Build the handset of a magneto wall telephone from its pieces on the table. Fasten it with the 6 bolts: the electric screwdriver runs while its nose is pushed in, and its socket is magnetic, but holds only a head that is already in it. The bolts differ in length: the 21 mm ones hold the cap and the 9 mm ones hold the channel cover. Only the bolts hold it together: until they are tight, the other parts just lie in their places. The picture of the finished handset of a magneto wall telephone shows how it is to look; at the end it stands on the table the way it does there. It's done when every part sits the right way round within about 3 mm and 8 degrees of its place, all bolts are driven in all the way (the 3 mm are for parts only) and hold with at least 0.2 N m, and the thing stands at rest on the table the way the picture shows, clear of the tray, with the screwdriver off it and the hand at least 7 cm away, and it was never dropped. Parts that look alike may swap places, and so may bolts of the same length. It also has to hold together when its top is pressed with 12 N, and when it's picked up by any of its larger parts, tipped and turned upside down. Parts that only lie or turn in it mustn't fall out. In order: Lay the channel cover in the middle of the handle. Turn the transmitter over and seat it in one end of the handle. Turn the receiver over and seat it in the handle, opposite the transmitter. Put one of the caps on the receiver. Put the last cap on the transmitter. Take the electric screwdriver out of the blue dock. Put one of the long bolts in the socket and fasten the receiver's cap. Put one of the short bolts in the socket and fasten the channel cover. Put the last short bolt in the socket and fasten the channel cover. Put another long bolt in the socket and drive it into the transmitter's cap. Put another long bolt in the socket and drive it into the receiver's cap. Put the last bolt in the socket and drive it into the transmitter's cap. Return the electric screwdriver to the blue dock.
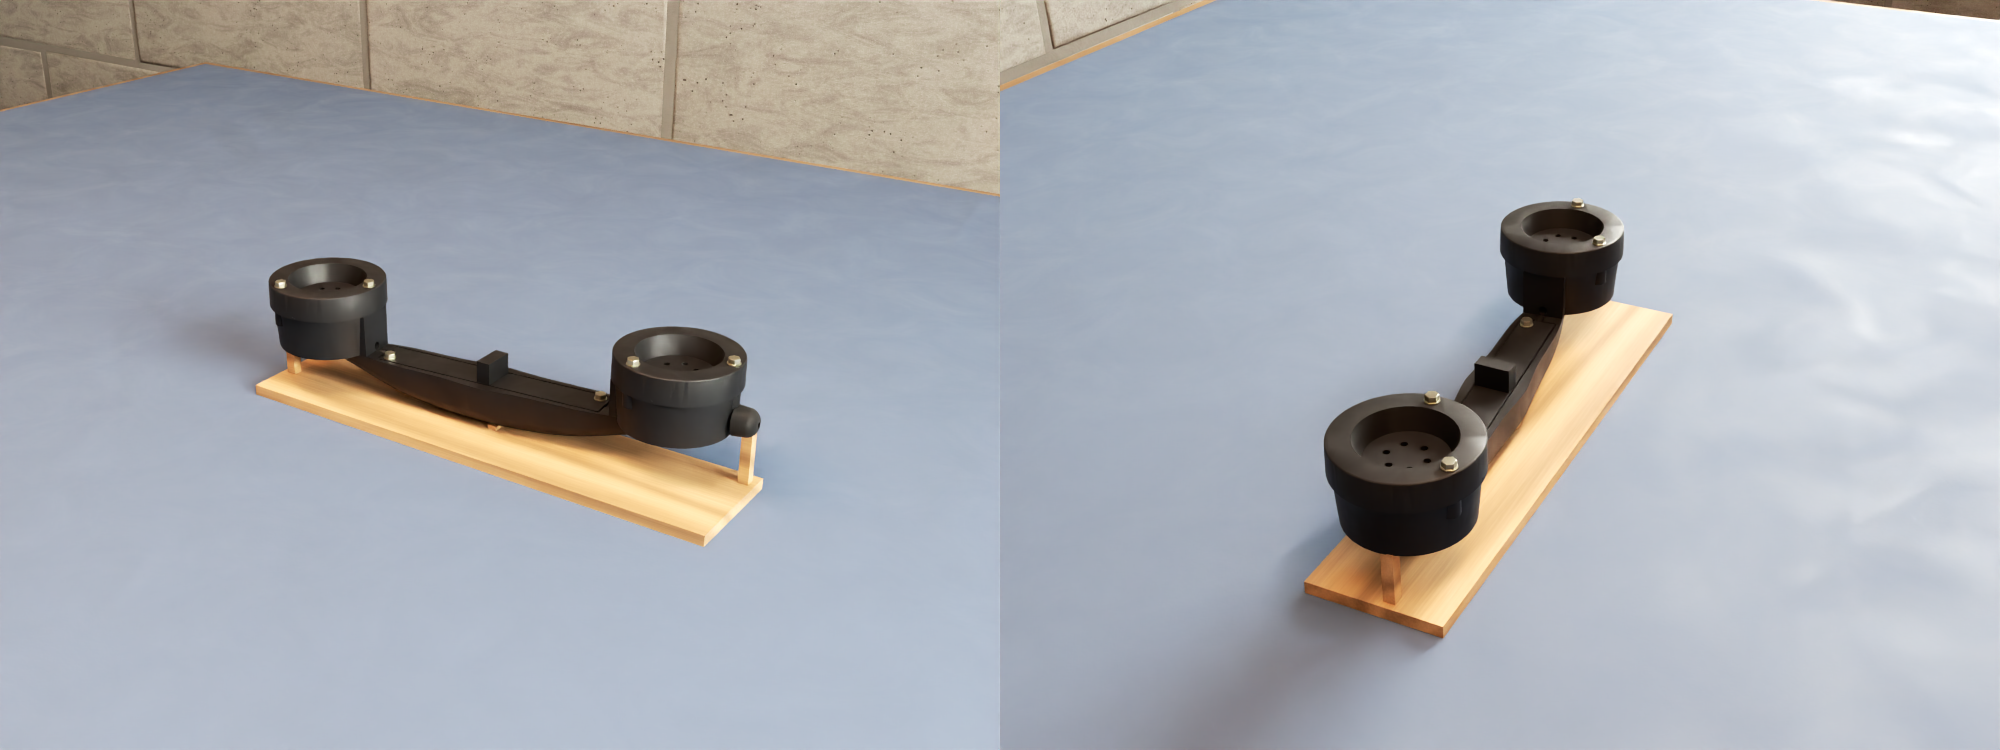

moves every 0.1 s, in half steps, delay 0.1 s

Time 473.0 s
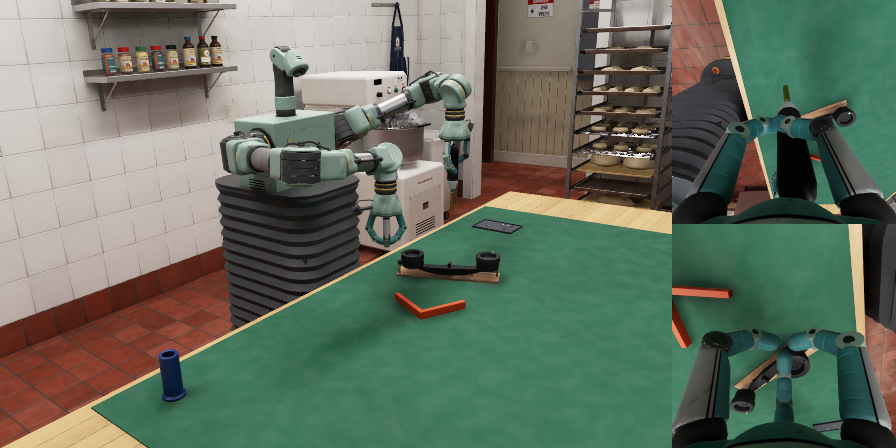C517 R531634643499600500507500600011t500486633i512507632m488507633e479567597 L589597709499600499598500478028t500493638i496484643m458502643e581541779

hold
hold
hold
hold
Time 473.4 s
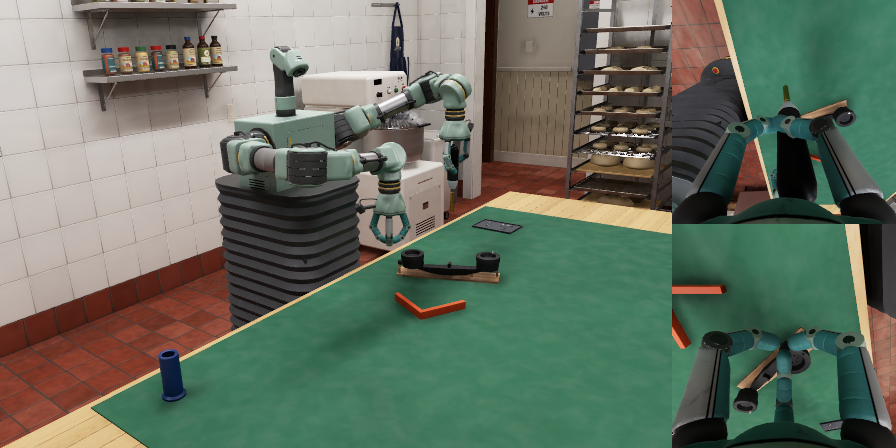C517 R533635645499600500511500599011t500486633i512507632m488507633e481568599 L589597709499600500598500478028t500493638i496484643m458502643e581541779

hold
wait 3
B500502500
B500507500
B500514500
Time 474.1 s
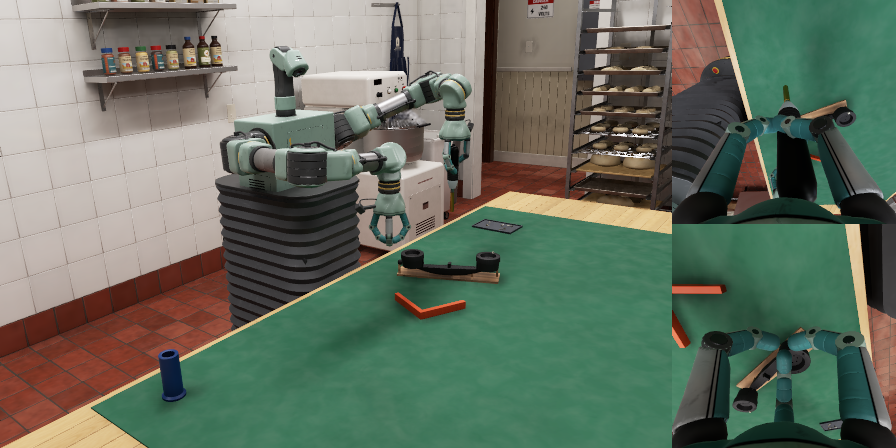C517 R533635645499600500511500599011t500486633i512507632m488507633e481568599 L589597709500600500598500478028t500493638i496484643m458502643e581541779

B500521500
B500528500
B500535500
B500541500
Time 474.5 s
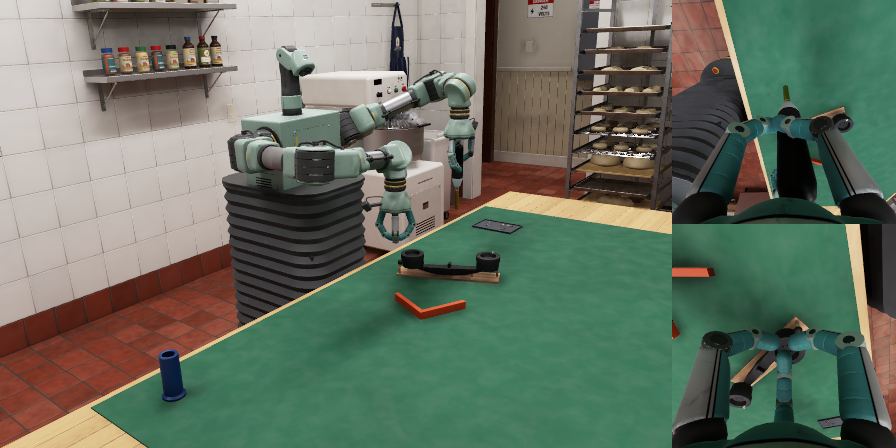C517 R539635652500600500511500599011t500486633i512507632m488507633e486568605 L594597716500600500598500478028t500493638i496484643m458502643e586541785

B500546500
B500551500
B499556500
B499561500
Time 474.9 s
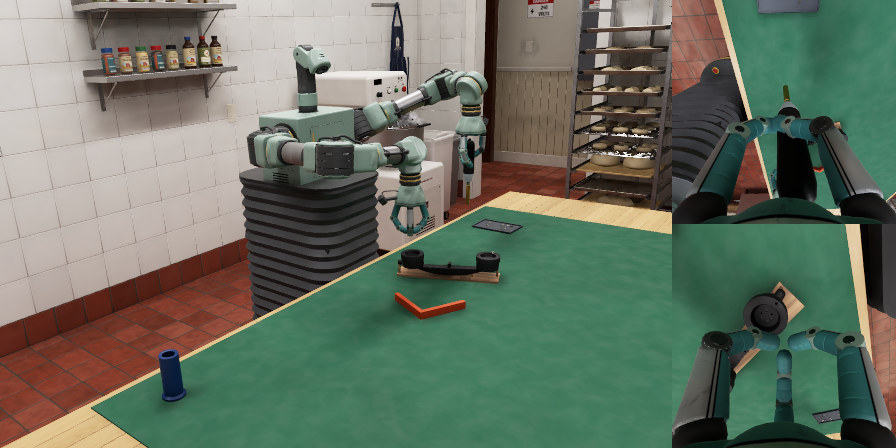C517 R551635666499600500511500599011t500486633i512507632m488507633e497568618 L607597731500600500598500478028t500493638i496484643m458502643e597541799

B500565501
B500568501
B500570500
B500571500
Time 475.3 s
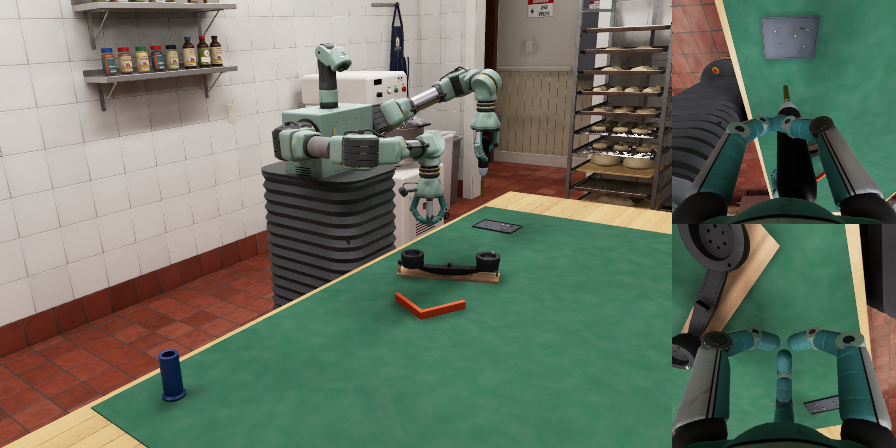C517 R568635687499600500511500599011t500486633i512507632m488507633e514568638 L624597751500600500598500478028t500493638i496484643m458502643e614541819

B500572500
B499573500
B499573500
B500572501
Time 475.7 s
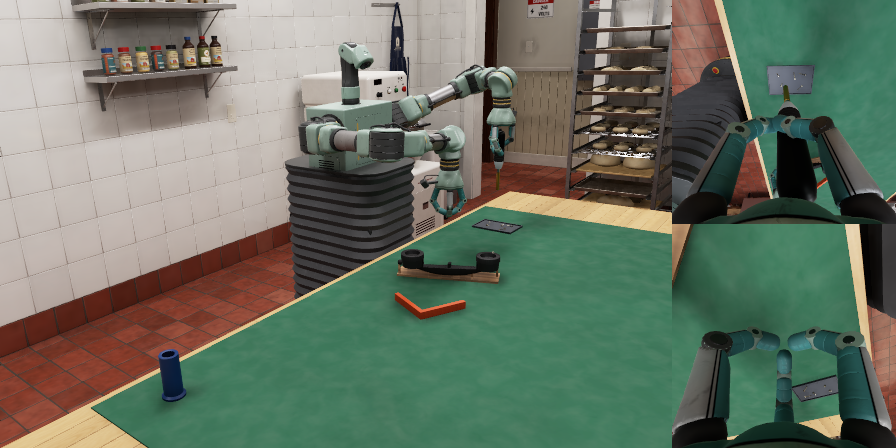C517 R587635709499600500511500599011t500486633i512507632m488507633e532568660 L642597774499600500598500478028t500493638i496484643m458502643e632541841

B500570501
B500567500
B500564500
B500560500
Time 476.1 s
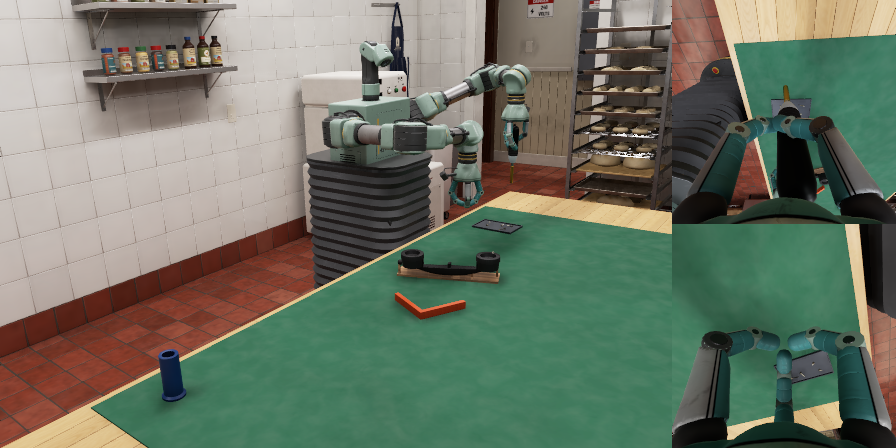C517 R605635731499600500511500599011t500486633i512507632m488507633e550568682 L660598796499600499598500479028t500493638i496484643m458502643e650541863

B499556500
B499552500
B500547500
B500541500
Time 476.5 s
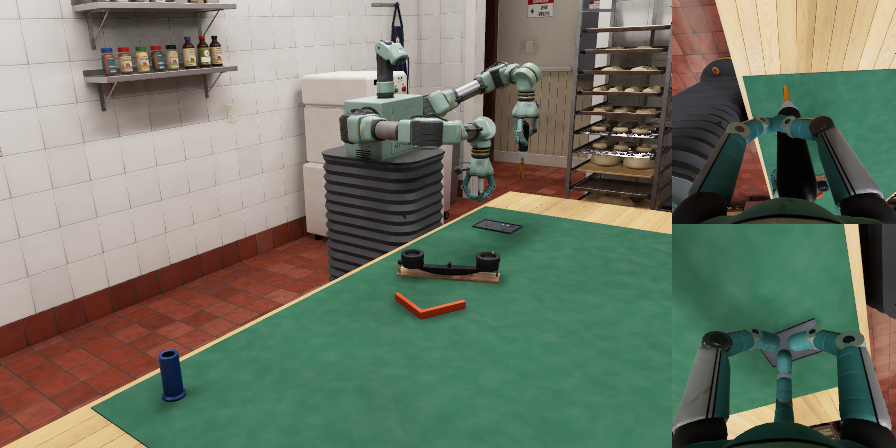C517 R619635748499600500511500599011t500486633i512507632m488507633e565568700 L674597813499600499598500478028t500493638i496484643m458502643e665541881

B500534500
B500528500
B500521500
B500514500
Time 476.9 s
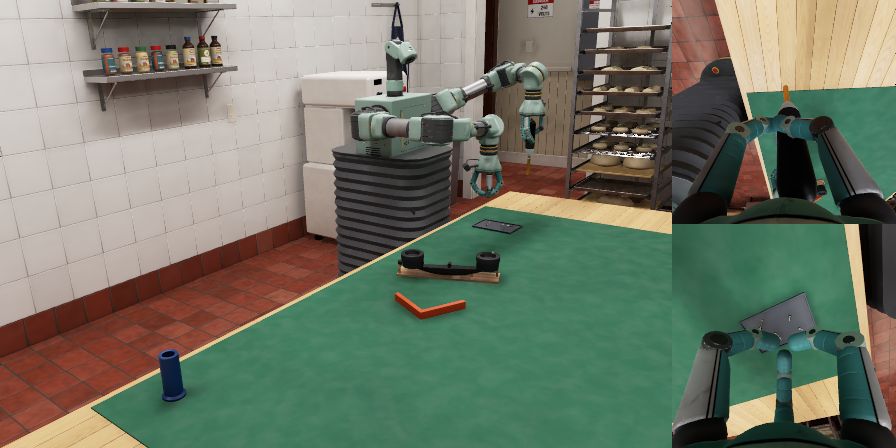C517 R627635758499600500511500599011t500486633i512507632m488507633e574568711 L683597823499600499598500479028t500493638i496484643m458502643e674541892

B500507500
hold
hold
hold
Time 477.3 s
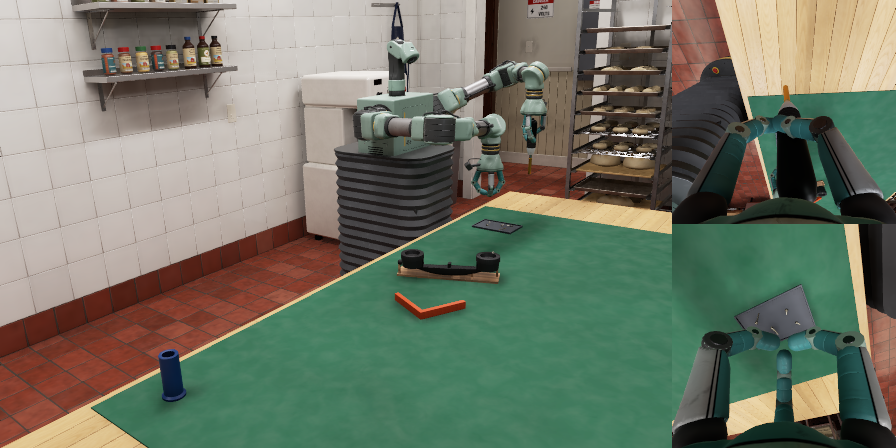C517 R629635760499600500511500599011t500486633i512507632m488507633e577568714 L684597825500600500598500478028t500493638i496484643m458502643e677541895

L498496502500500500500
hold
hold
hold
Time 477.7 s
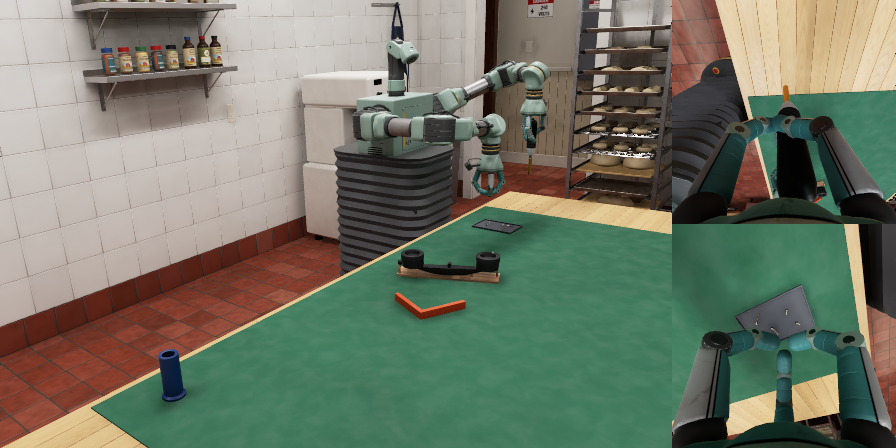C517 R629635761499600500511500599011t500486633i512507632m488507633e577568714 L685598825499600500598501478028t500493638i496484643m458502643e677541895

hold
hold
hold
hold
hold
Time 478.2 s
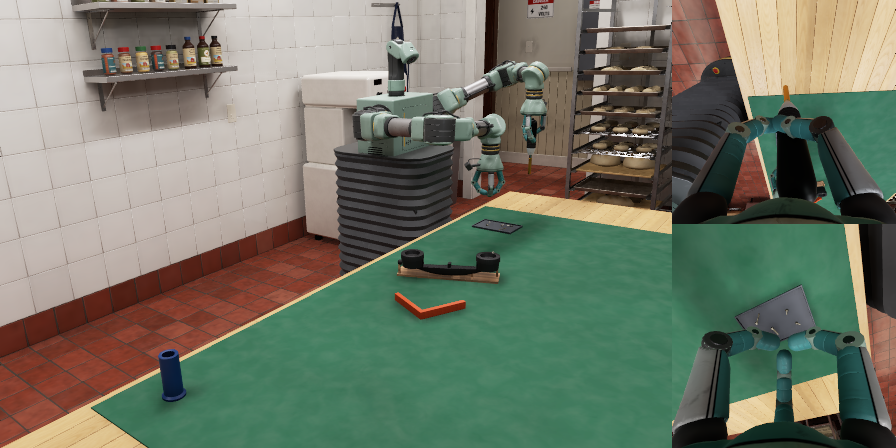C517 R629635760499600500511500599011t500486633i512507632m488507633e577568714 L684597825499600500598500478028t500493638i496484643m458502643e677541895

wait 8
R498508500
R501526504
R503550506
R505570509
R505580509
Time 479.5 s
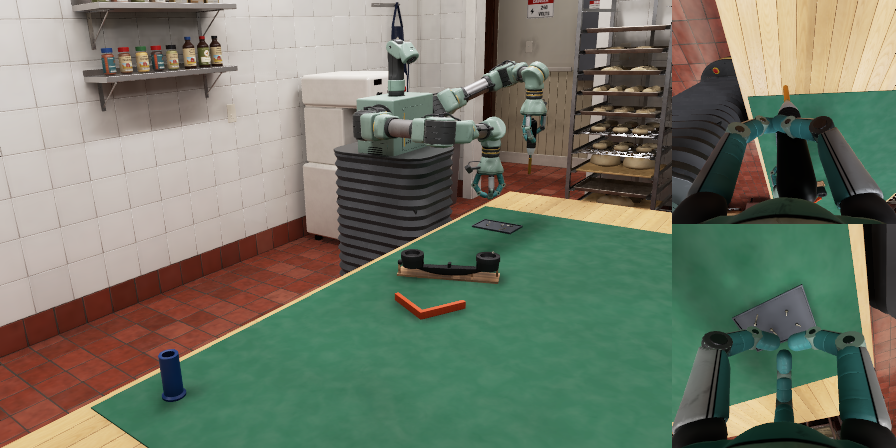C517 R629638761499600500511500599011t500486633i512507632m488507633e578570715 L684597825499600500598500478028t500493638i496484643m458502643e677541895

R505582509
R503572508500502498500
R501560506
R500542502
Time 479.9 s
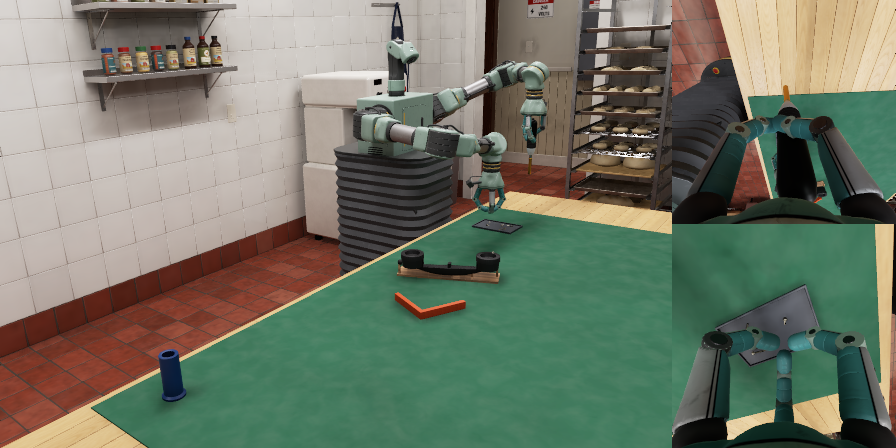C517 R631652762499600500511500599011t500486633i512507632m488507633e580580716 L685597825499600500598500478028t500493638i496484643m458502643e677541895

hold
R498508500
hold
R496498501
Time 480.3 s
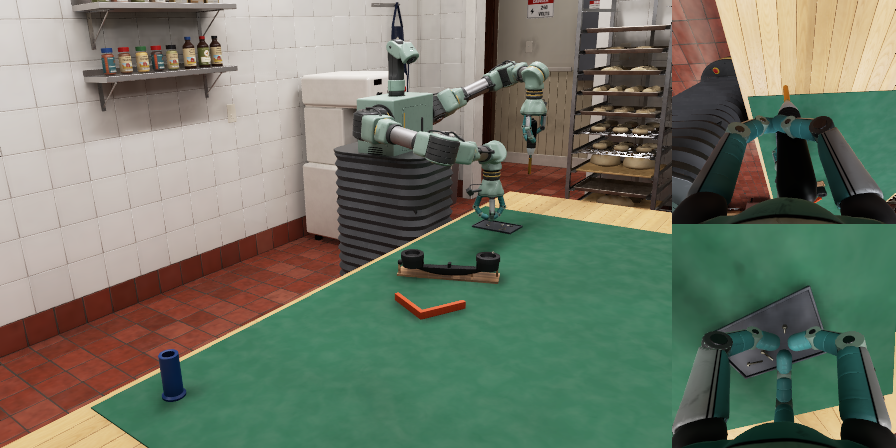C517 R631658763500600500512500599011t500486633i512507632m488507633e580584717 L684597825499600500598500478028t500493638i496484643m458502643e677541895

hold
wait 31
R498508500500498500500
R496520503
R496530503502496500500
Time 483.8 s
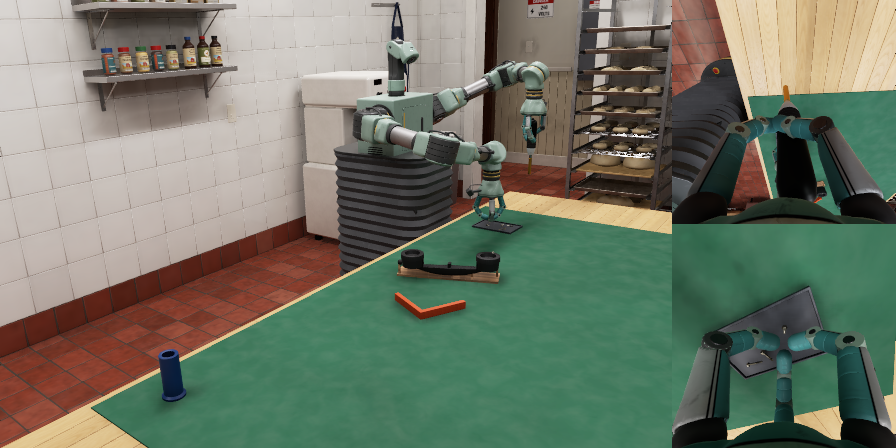C517 R631658763500600500511500599011t500486633i512507632m488507633e580584717 L684597825499600500598500478028t500493638i496484643m458502643e677541895

R496530503
R496520501
hold
R496502501
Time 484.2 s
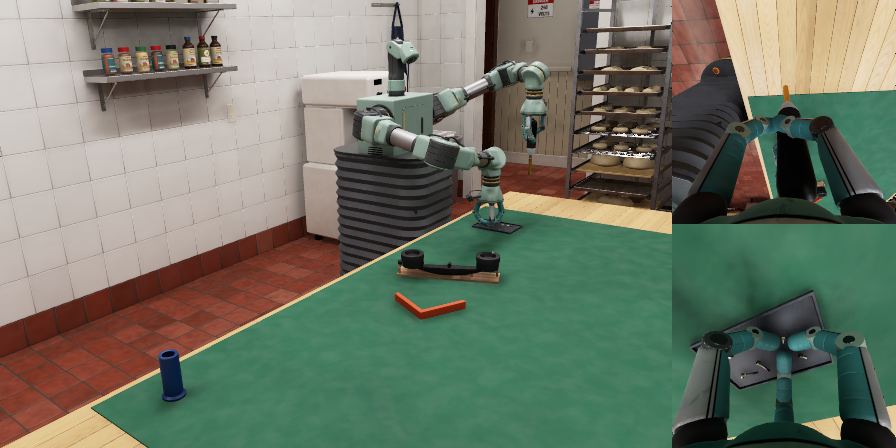C517 R631663763500600501510499600011t500486633i512507632m488507633e580587718 L684597825499600500598500478028t500493638i496484643m458502643e677541895

hold
Rt500501500i499500500m501499500
Rt500503499i497498498m504498498
Rt500505497i494497496m506496496
Rt500505497i493496495m507496495
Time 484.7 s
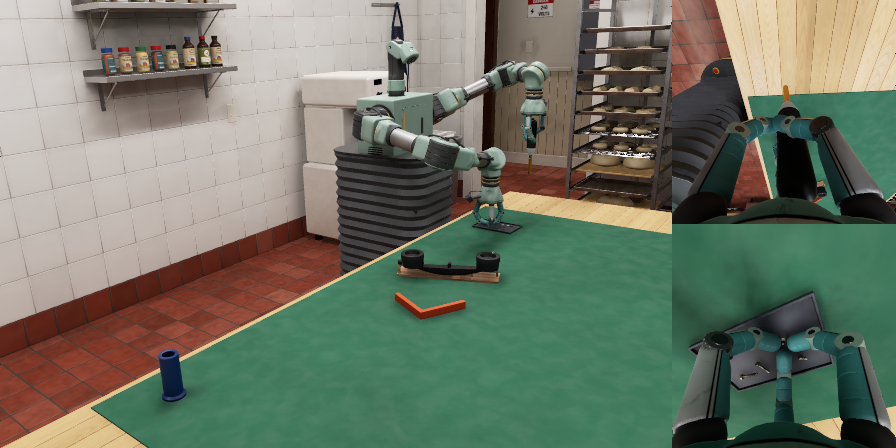C517 R631664763500600501510499600007t500488632i510506632m490506632e580588718 L684597825499600500598500478028t500493638i496484643m458502643e677541895

Rt500504498
hold
Ri496497498m503498499
hold
